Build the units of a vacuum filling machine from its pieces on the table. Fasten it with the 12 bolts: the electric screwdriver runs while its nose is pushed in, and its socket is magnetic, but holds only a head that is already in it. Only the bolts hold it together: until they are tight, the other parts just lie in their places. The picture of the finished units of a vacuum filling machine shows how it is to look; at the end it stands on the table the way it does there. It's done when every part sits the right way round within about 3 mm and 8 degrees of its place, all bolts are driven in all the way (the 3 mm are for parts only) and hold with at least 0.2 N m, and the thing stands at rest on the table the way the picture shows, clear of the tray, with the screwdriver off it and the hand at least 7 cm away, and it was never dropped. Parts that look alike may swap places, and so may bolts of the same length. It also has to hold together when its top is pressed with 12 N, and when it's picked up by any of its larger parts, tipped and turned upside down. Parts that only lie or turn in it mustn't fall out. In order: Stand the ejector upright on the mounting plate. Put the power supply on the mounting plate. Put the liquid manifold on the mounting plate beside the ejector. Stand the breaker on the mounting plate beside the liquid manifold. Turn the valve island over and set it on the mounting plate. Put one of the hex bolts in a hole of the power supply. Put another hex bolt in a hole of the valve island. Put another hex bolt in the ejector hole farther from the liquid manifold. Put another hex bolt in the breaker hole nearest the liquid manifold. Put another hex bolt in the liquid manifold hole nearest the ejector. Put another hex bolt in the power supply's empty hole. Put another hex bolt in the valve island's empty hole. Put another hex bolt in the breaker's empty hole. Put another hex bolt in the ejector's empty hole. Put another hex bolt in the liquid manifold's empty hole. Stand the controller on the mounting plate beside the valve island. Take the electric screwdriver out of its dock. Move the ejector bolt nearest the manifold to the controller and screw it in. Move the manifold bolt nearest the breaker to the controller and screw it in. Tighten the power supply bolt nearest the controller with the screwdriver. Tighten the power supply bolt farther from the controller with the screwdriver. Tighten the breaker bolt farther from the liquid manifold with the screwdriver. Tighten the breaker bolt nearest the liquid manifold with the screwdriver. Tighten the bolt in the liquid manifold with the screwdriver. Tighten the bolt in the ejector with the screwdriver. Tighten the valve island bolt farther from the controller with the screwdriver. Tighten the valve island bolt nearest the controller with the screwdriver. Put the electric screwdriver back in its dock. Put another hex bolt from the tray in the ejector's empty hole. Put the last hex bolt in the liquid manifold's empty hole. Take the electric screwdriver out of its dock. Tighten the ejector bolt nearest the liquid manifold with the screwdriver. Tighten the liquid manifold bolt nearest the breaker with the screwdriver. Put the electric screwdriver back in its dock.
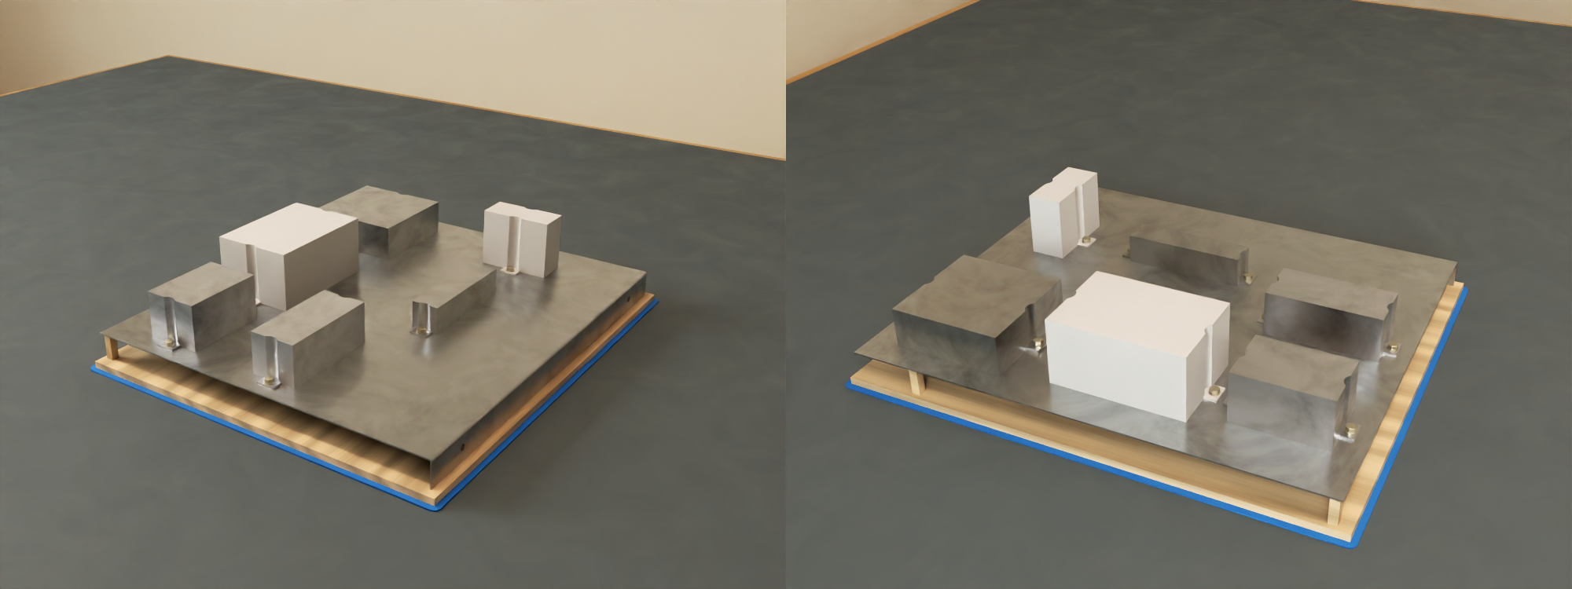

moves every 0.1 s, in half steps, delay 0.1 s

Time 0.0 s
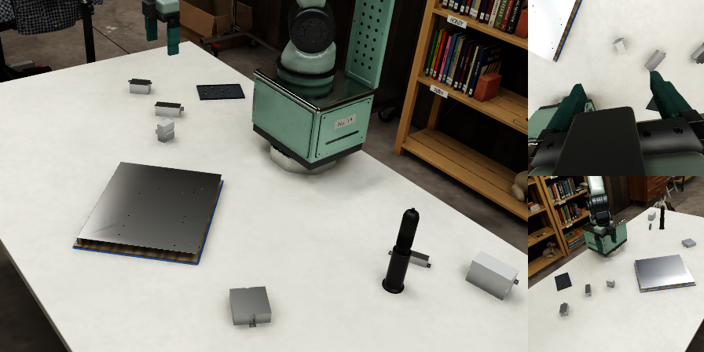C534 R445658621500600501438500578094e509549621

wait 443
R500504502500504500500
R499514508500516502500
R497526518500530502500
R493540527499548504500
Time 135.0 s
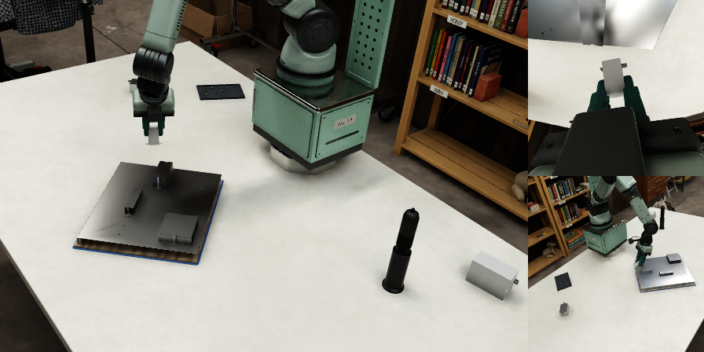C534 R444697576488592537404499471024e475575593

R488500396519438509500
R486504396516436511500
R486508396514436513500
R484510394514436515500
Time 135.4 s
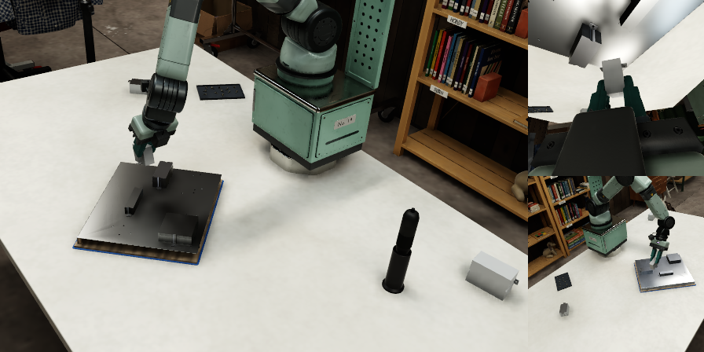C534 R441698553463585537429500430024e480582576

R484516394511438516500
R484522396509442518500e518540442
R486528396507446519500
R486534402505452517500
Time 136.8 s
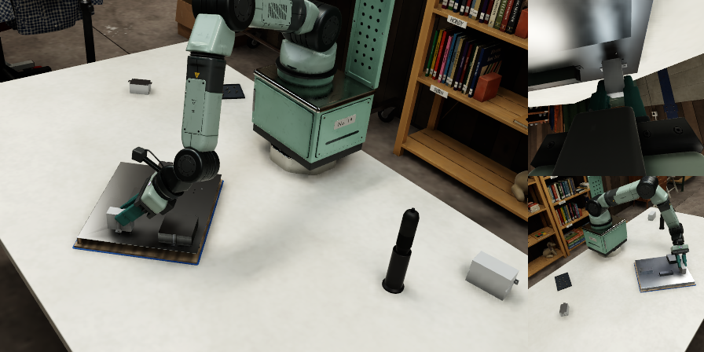C534 R435714516429570509487500401024e486603553

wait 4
R500502500
R500504502
R502508502500498500500
R502508500
R500506500
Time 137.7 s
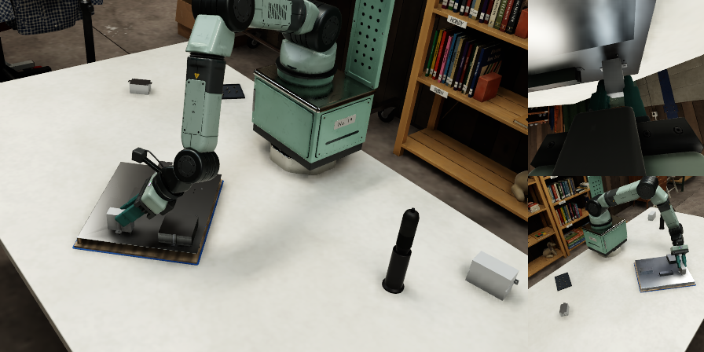C534 R436715516429570509488500401024e486604552

R500504500
R500504500
R500504500
R500506500
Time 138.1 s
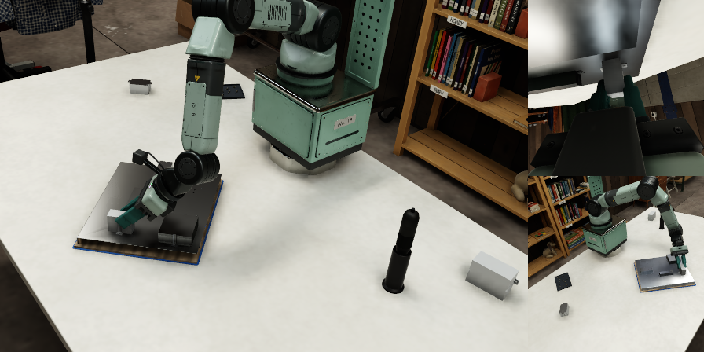C534 R436716516429570508488500401024e486605552

hold
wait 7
R500502502
R500502502502500500514
R500502502502500500507
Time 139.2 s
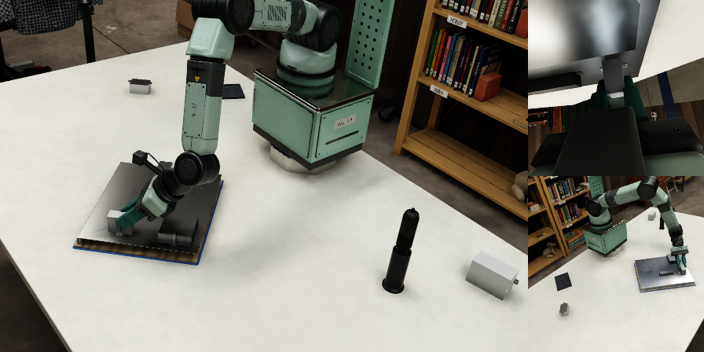C534 R436716516429570508488500401024e486605552

hold
hold
hold
hold
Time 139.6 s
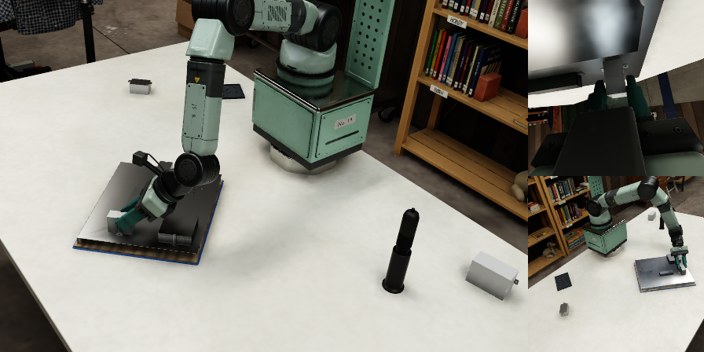C534 R436717516429570509488500401031e486605552

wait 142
R500498500
R502488498
R502472498
R504452499
R506438501500502498503e504452523
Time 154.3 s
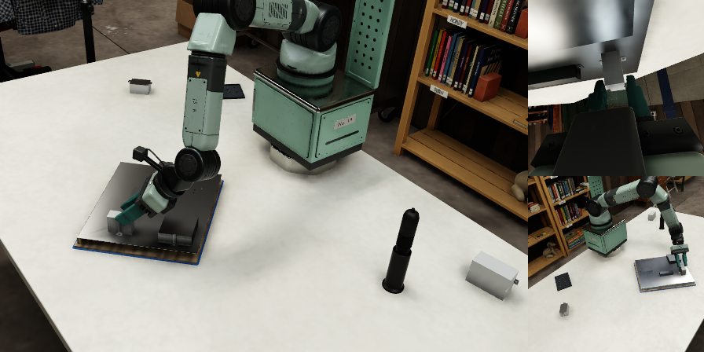C534 R436711516429570509488500401031e487600553

R504438515498508498500
R497452538499514496507
R491474565497524491500
R485496589496536489505
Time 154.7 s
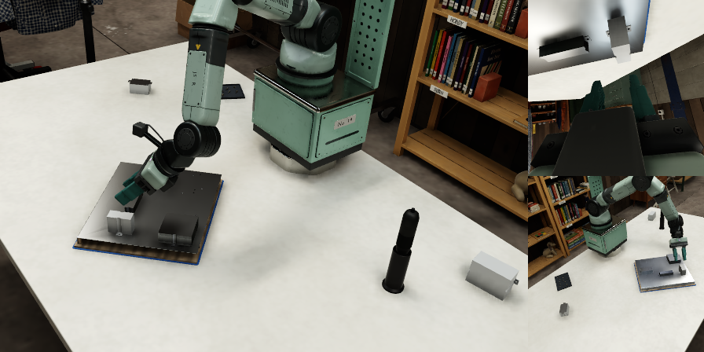C534 R436700524433573515478499403039e486590560

R482506602494542487500
R484508605494542487506
R486508605494542487500e462486554
R490510606494544487506
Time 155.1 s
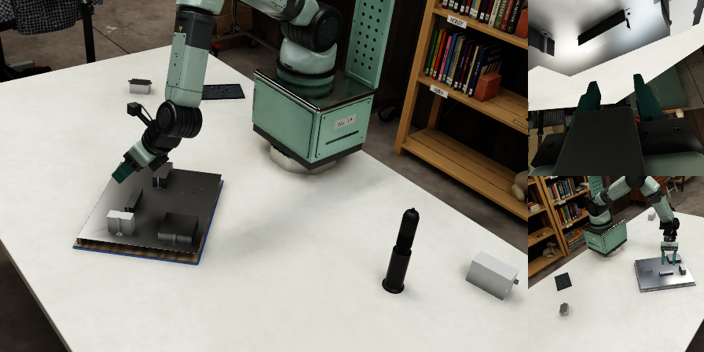C534 R433702547447579530449499414050e480587570

R490508604492544486500
R492508604490546488506
R494508603488548490500
R494508603488548490507
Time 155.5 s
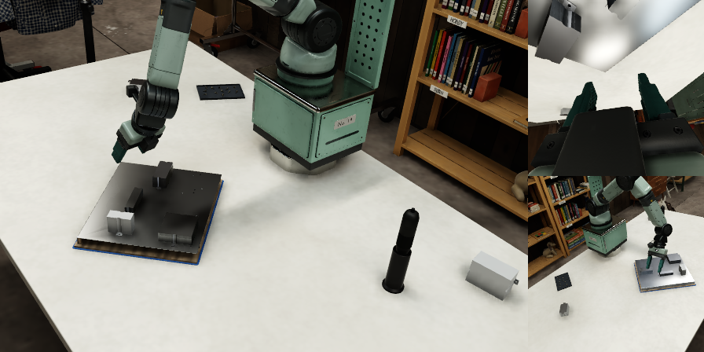C534 R431704569467586539422498437062e473584583

R495508601486550489500
R497510599485550491507
R497508601483552493500
R495508599483554495507
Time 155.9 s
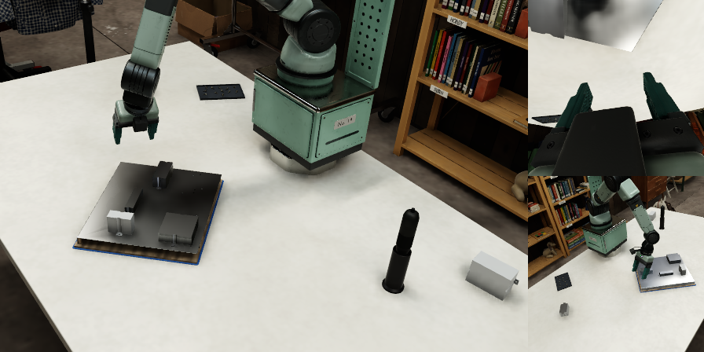C534 R431706591487592537404498471076e468582599

R493508596482554497500e480498592
R492508594482552497505
R487508597482554499500
R484506593481554503505
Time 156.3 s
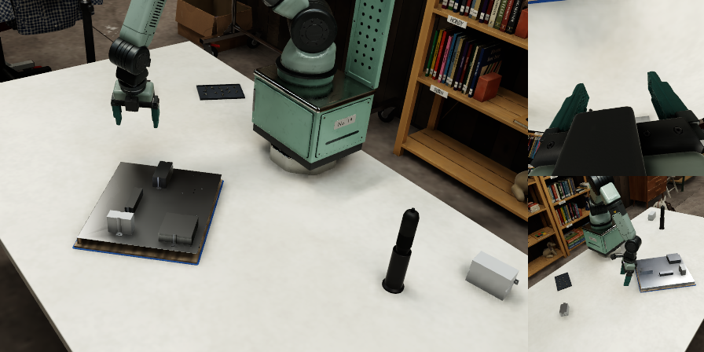C534 R429707612502596526401499511088e465582619

R483506597481554505500
R482506592483552505500
R480508592485550505500
R477508596484550507500
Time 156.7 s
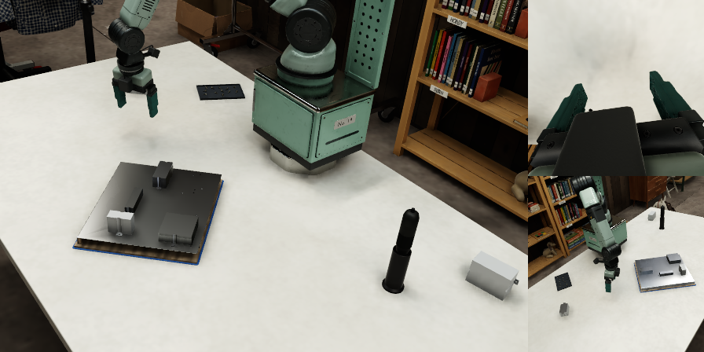C534 R425709633506599511413499550093e466583639

R478506594486548510500
R477506598488548512500
R479506596490546512500
R481506596492544511500
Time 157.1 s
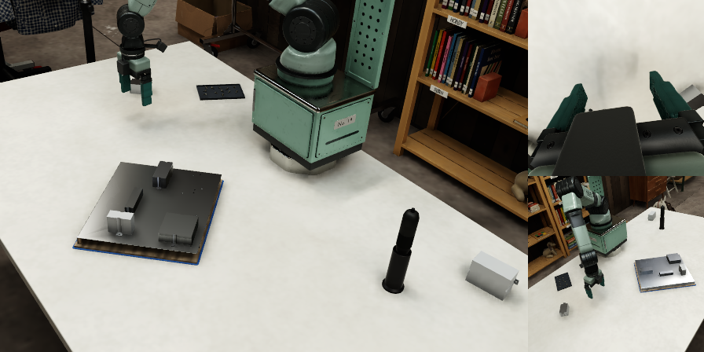C534 R421710654500600501437499577093e470586655

R483506599492544513500
R487506601492544513500
R489506600494542513500
R489506602496540513500
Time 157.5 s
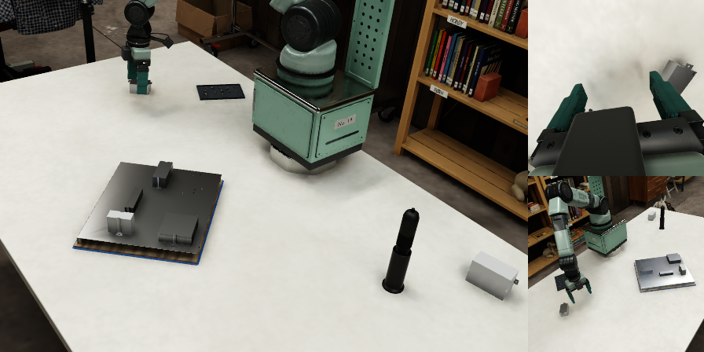C534 R418712676490599497465500594093e475591669

R490504594498536512500
R491502588498534512500
R495504566498526510500
R496502546499518506500
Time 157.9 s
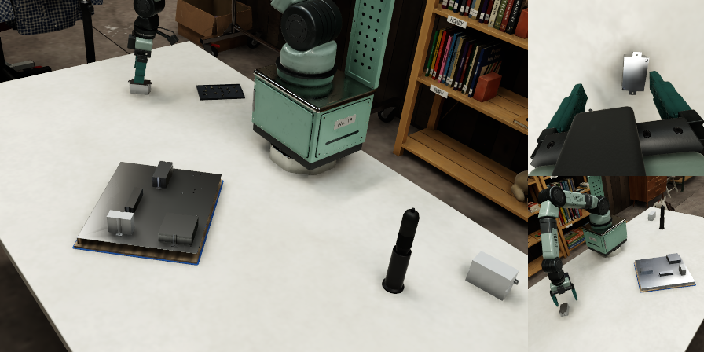C534 R416713694481598498489500599093e479595677

R496500524499510504500
hold
hold
hold
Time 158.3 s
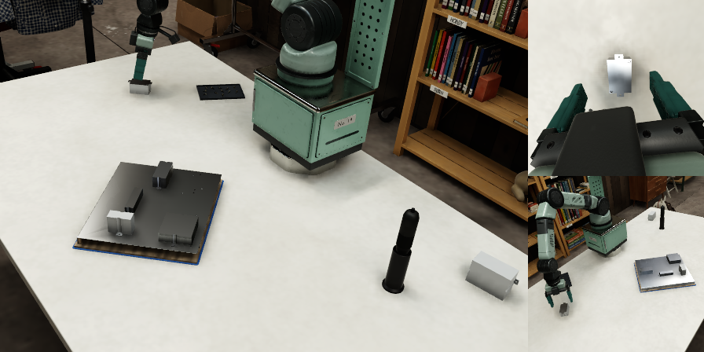C534 R416713697479598499493500600093e480596679

R500500500
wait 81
R502502500499502504494
R506504501500504512500
R514508502500508522478
R520512503500512535500
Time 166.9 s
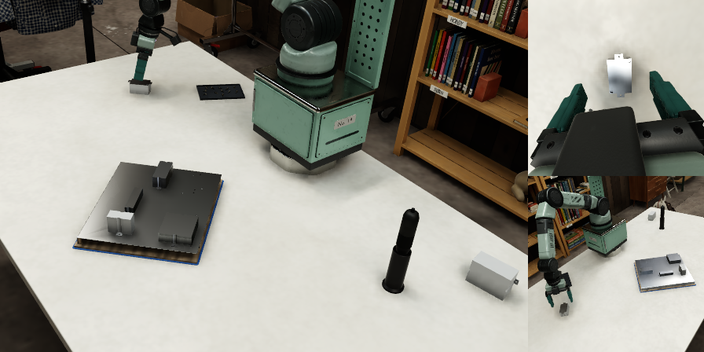C534 R416713697473596499496500600083e483594681

R523514506501514541480
R521514506501512541500
R513516504500510533500
R500516502499506518500
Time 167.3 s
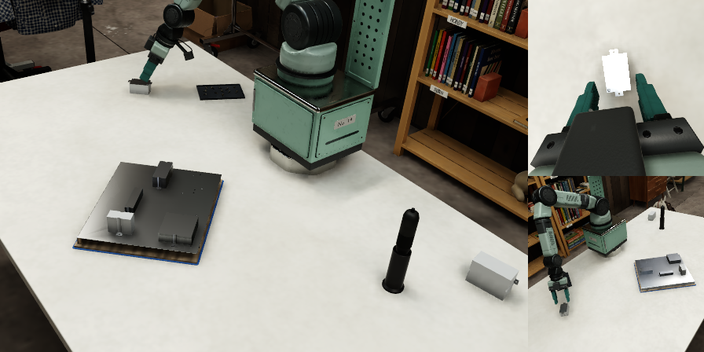C534 R421716698447585503505499600056e495598692

R494512501
hold
hold
hold
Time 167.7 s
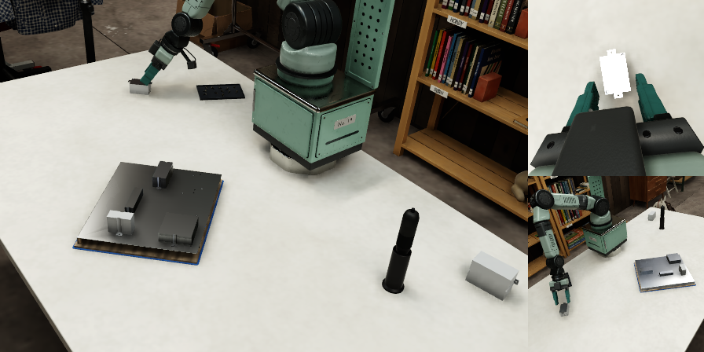C534 R420718698443582504507500600056e495600693

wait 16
R498502500
R494508499
R490514500
R486520502
R482526501
